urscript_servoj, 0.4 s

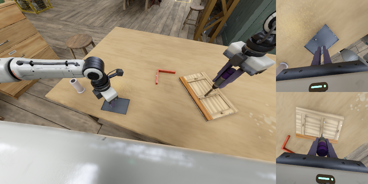R joints 72 54 -62 94 -100 105 101, 486 -332 162, 0 -2 -100, -91 -42 1, 29. L joints 75 50 -94 122 74 -82 -146, 361 186 41, 0 0 -100, -63 -78 0, 10. Torso joints 335. Base. Camera 140 10 531, 54 8 -84, 14 -99 0
servoj([1.2653, 0.9461, -1.0787, 1.6391, -1.7487, 1.8317, 1.7593]) # right
rq_move(196) # right
servoj([1.3168, 0.8718, -1.6361, 2.1299, 1.2946, -1.4382, -2.5442]) # left
rq_move(234) # left
set_torso([0.335])
set_base([0.000, 0.000, 0.0000])

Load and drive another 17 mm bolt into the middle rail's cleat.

servoj([1.2587, 0.9531, -1.0775, 1.6515, -1.7485, 1.8248, 1.7631]) # right
rq_move(255) # right
set_base([0.000, 0.000, 0.0004])
